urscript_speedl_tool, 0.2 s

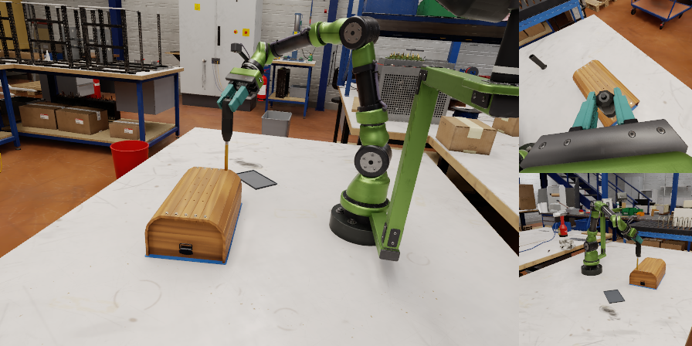R -77 183 956, -44 62 -65, -83 0 56, 31. Camera 493, 2 37 93, 100 -7 0

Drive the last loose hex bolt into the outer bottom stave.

speedl(in_tool([0.004, 0.000, -0.009, 0.00, 0.00, 0.00]), a=5)
rq_move(255)
